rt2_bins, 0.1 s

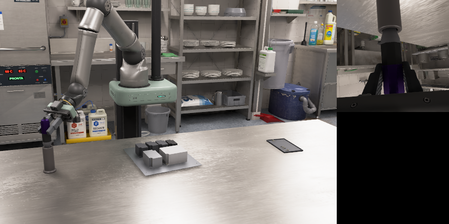R 493 -441 164, 65 -60 -47, 68 73 0, 31. Base. Camera 1754 -410 595, -90 32 -29, 33 95 2

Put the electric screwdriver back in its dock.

0 129 128 127 128 128 128 207 128 128 128
